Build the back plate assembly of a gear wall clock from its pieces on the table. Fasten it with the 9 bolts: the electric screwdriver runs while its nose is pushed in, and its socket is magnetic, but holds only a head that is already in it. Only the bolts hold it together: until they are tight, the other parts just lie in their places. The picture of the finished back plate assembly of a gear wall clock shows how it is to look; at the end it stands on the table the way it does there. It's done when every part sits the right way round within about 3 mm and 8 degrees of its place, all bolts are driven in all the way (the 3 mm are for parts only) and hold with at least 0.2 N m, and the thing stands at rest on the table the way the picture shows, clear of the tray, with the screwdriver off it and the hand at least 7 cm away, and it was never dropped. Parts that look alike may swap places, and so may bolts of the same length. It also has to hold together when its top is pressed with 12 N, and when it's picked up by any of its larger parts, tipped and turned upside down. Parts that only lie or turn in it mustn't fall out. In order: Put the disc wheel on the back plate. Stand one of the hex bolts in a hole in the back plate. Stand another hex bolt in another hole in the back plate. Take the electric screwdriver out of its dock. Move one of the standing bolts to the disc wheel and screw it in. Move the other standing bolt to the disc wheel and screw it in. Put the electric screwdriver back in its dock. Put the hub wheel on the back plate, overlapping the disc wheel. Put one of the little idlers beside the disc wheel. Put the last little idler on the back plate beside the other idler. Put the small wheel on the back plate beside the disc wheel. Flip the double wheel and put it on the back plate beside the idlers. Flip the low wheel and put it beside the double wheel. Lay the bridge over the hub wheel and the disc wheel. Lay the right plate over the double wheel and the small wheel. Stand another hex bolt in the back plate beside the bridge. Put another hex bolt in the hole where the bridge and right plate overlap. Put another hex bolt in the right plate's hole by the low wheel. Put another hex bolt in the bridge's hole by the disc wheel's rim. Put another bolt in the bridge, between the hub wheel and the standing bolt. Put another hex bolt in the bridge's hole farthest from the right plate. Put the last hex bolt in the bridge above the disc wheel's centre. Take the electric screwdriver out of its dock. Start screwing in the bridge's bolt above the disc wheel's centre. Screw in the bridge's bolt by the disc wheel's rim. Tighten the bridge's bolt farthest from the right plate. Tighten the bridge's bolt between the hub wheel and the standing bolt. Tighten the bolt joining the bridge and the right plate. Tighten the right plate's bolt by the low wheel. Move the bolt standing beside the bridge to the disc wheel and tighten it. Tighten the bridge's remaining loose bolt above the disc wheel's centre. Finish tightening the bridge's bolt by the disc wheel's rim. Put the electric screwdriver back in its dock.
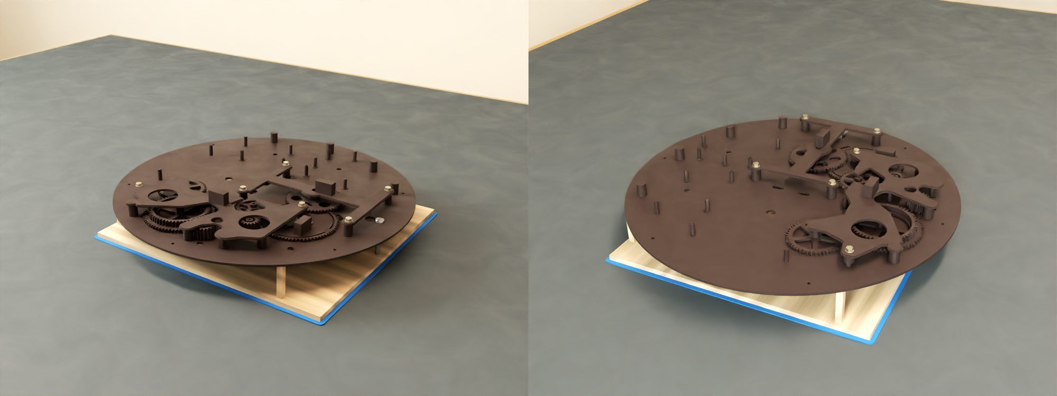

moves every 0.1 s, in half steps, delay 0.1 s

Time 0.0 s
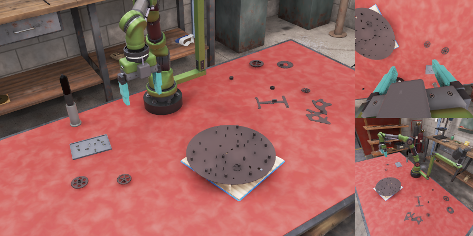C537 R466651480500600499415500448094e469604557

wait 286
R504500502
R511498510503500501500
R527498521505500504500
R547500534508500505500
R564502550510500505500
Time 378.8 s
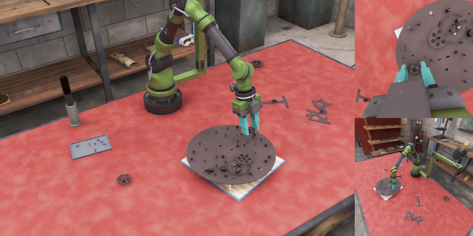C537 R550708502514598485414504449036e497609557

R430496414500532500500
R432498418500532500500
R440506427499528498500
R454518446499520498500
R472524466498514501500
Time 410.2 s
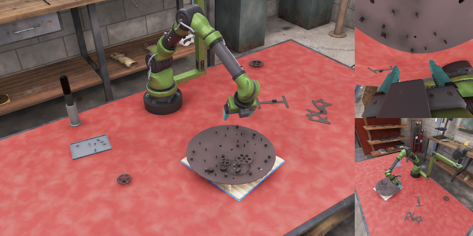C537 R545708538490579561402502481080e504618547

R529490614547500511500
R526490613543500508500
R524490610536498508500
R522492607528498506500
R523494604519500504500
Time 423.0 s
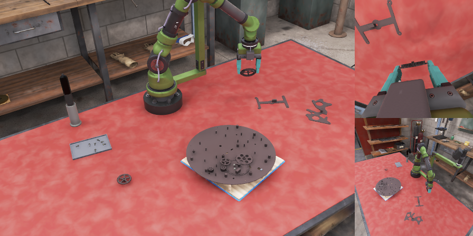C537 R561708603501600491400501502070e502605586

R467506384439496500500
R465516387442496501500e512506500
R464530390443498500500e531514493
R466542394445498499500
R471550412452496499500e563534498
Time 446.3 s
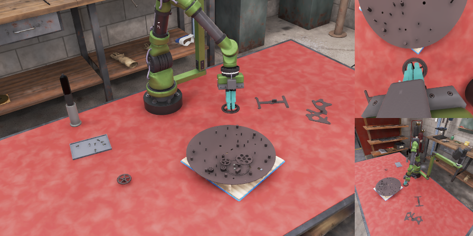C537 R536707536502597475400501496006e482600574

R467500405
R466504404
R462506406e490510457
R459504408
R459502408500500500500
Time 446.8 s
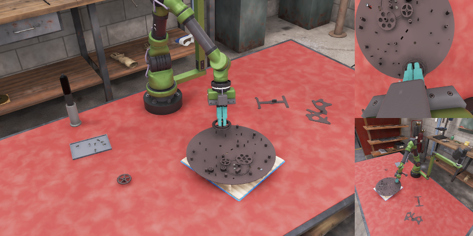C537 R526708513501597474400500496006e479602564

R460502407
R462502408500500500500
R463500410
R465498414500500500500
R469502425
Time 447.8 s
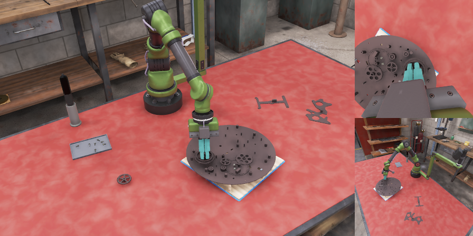C537 R511713479502597475400500495006e475611544

hold
hold
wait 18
R500504500
R498508501
R498508501
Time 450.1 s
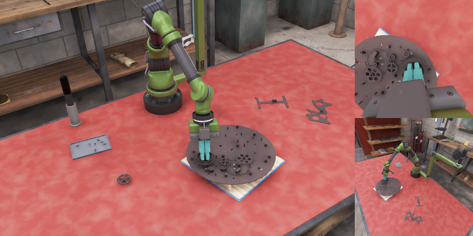C537 R511714479501597475400500495006e475611544

R500506500
R502506499
hold
R500504500
hold
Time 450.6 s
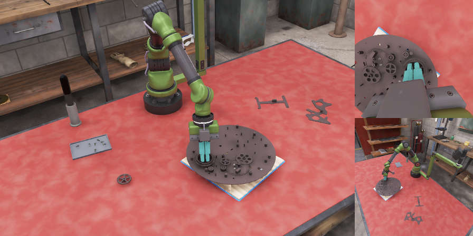C537 R512715479502597475400500495006e475611543

hold
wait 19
R500504500
R500506500
R500508500
R500508500
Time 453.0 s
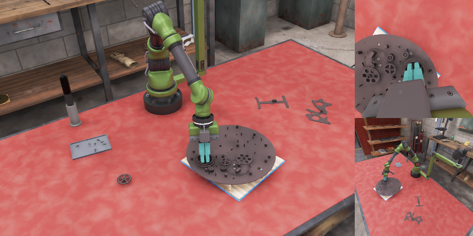C537 R512716479502597475400500495006e475612542

R501506502
R500504500
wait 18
R500502500500500500515
R500502500500500500507
hold
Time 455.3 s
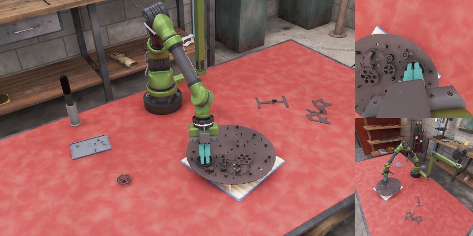C537 R512717479502597475400500495006e476612542

hold
hold
hold
hold
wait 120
R501494502
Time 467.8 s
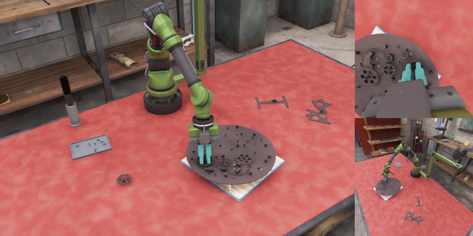C537 R512718479502597475400500495013e476612542

R501486502500500500540
R496476500503498501540
R487466499507496500540
R470466497517488501540
R450474496528480504540e457512480
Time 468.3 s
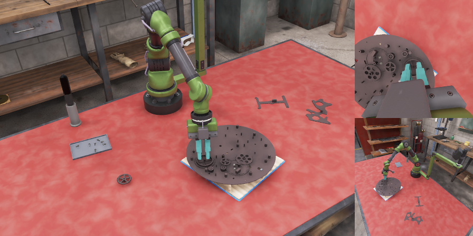C537 R508711479502598481400500491031e472611544

R430488497540470508528
R412496496550462511500
R401498493556460517500
R395498490556458522500
R390496491554456525500
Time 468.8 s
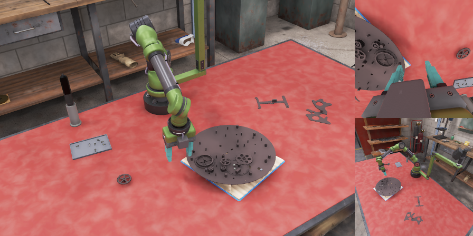C537 R484709477488596525409500458059e465623529

R387492488551458532500
R386496487547458537500
R387502486546458540500
R392518485542460540500
R402536486534462540500
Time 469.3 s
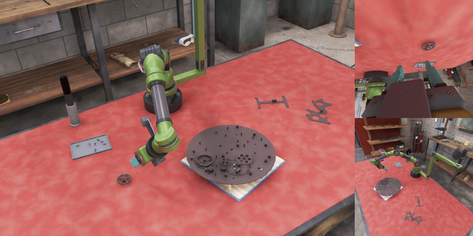C537 R451710474442564551434500425059e473642517

R420544489527468535500
R444544490519476526500
R470536493510484515500
R488524496
R496512498
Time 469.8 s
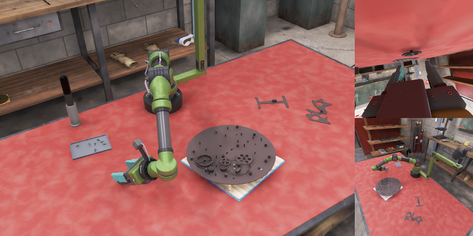C537 R440719472426547548446500416059e476654512

R500506500
Re493500500
R500500500
hold
hold
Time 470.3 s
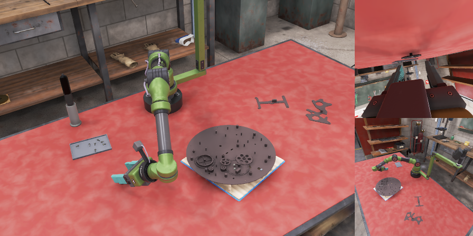C537 R440720472426547547446500416059e475655512

hold
hold
hold
hold
R500500500501500502500
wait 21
R500502500
R503508501
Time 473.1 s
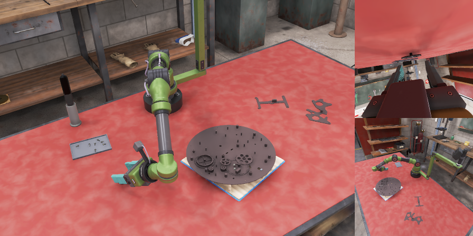C537 R440720472425547547446500416059e476655512

R504514500
R503518501
R501520502
R501518502
R500512500
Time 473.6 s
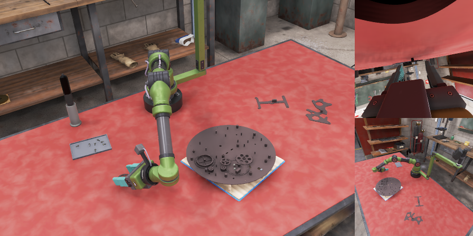C537 R441724472425547547446500416059e476658511

hold
hold
hold
hold
R500500500500500500495
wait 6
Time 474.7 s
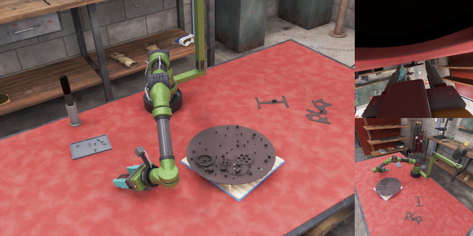C537 R441725472425547547446500416054e476659511

R500500500500500500495
hold
R500500500500500500495
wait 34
R500498500
R500492500
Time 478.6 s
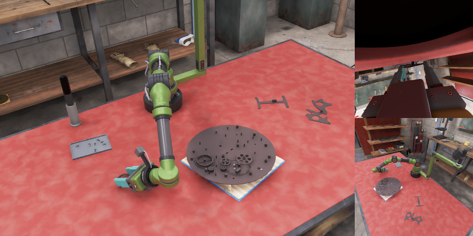C537 R441725472425547547446500416049e476659511

R500482500498498497500
R503466498492496486500
R508452497484492475500
R517446497475488457500
R526446496470484441500e419380567
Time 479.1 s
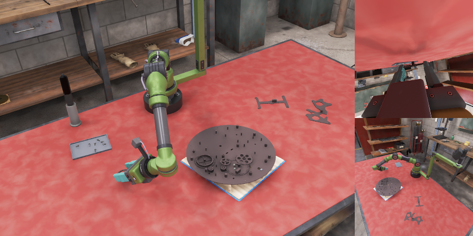C537 R442717472431561539451500413049e469640518

R536456494468480430500
R543468494467480424500
R545482496471480424500e433436577
R543494497475478426500e455454564
R542502495480478430500e464474544
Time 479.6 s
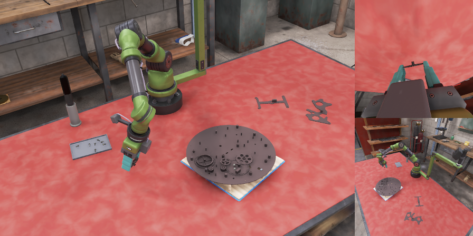C537 R452708471482598506468500405049e450618538

R540506496483478435500e467492526
R538516500487478435500
R536528501490478435500
R536544501492478434500
R537554503494478438500
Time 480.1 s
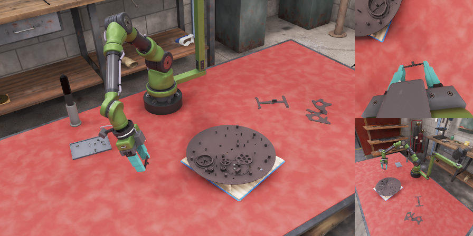C537 R463712470542591495489500401049e441622538

R530554507495482447500e475564452
R521548508498488459500e482560460
R513536506500492477500
R507522503500496488500e495526484
hold
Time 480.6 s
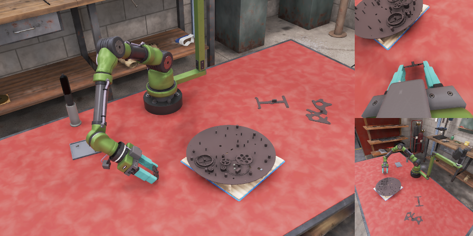C537 R469725472574568501502499400049e436635529

R500502500
hold
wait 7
R500502500
R501506502
R503508501e509502492
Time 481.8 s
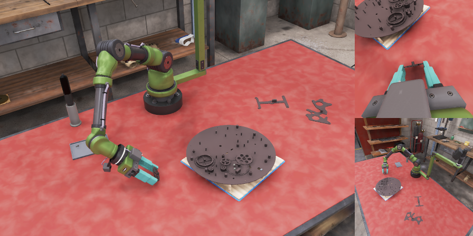C537 R469726472574567501502499400049e436636529

R500506500500500504500
R496504500501500509500e523490495
R491506501499500522500
R487506501499500536500e552464503
R487506501499500540500
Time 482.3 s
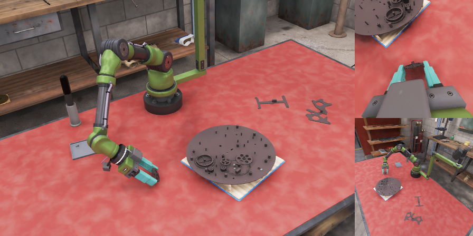C537 R468727472566575500502499400050e444631529

R487506501499498540500
R487508501501498547500
R488508500499500550500
R493506500498500546500
R494506499498500539500
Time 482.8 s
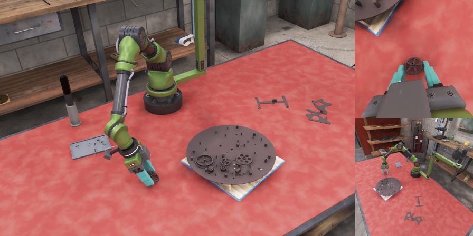C537 R464728472525597500502499400050e461623530

R496506498499500536500
R497504499500500533500
R500502500500500523500
R501502502499500513500
R498502501499500506500
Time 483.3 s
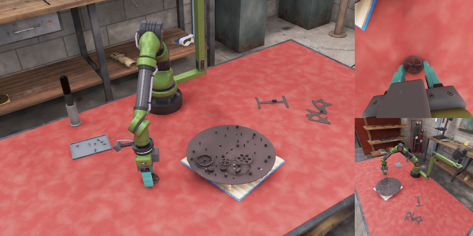C537 R464729472501600499502499400049e473622531

hold
hold
hold
R500500500500500500514
R500500500500500500510
hold
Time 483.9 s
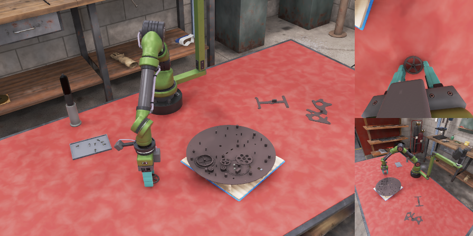C537 R464729472500600499502499400056e473622531

hold
hold
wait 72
R500494500
R502484499502500499495
R506468499501500494500
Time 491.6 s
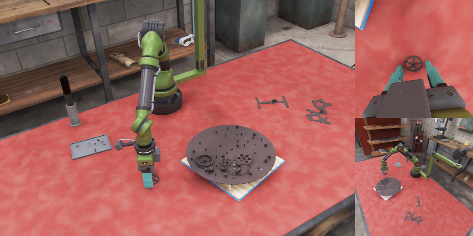C537 R464728472500600499502499400059e473621532

R510456501500500488500
R516458499501500483500
R521468499501500478495
R516484499501500483500
R510500501501500490495
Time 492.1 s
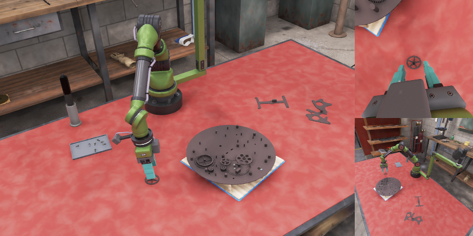C537 R467719472514599499502499400049e469617535

R506510501
R500514500499500498495
R499512498
R500504500500500500495
R500500500
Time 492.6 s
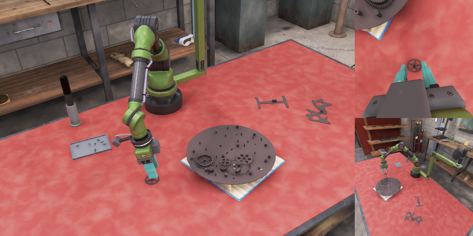C537 R468721472517599500502499400034e468619534

R500500500500500500495
hold
R500500500500500500495
hold
R500500500500500500495
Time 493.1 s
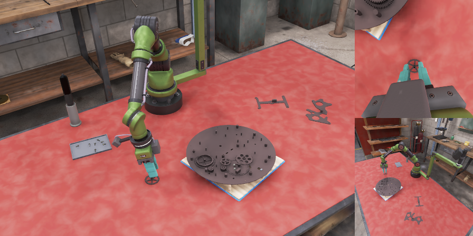C537 R468721472517599500502499400024e468619534

hold
hold
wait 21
R500504500
R498512501
R499520503
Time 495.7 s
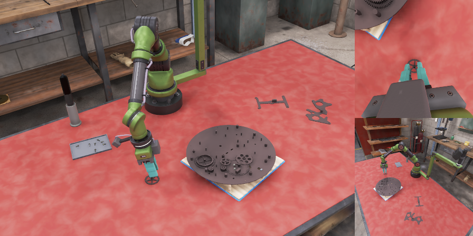C537 R468722472517599500502499400019e468619533

R501526502
R501526502
R501520502
R500510500
hold
